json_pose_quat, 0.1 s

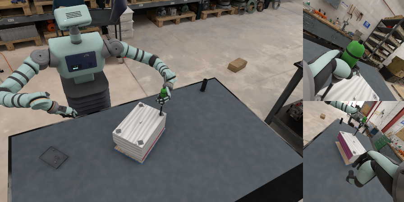R 469 -151 295, -18 8 -98, 36 93 1, 5, tips 15 27 91, 15 51 92, 6 37 62. L 549 334 317, 17 -96 -21, -98 -18 6, 0, tips 12 -35 103, 17 -39 103, 4 -37 101. Base. Camera 1314 -112 1151, -64 34 -69, 42 90 5
{"right": {"position": [0.469, -0.151, 0.295], "rotation": [0.097, -0.183, -0.978, -0.023], "gripper": 0.005, "thumb": [0.015, 0.027, 0.091], "index": [0.015, 0.051, 0.092], "middle": [0.006, 0.037, 0.062]}, "left": {"position": [0.549, 0.334, 0.317], "rotation": [0.420, 0.609, -0.481, 0.469], "gripper": 0.000, "thumb": [0.012, -0.035, 0.103], "index": [0.017, -0.039, 0.103], "middle": [0.004, -0.037, 0.101]}, "base": [0.000, 0.000, 0.000]}

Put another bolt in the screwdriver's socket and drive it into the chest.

{"right": {"rotation": [0.097, -0.183, -0.978, -0.024], "gripper": 0.004}, "left": {"position": [0.549, 0.334, 0.315], "rotation": [0.420, 0.610, -0.481, 0.469], "thumb": [0.020, -0.054, 0.094], "index": [0.015, -0.020, 0.092], "middle": [0.004, -0.036, 0.101]}}
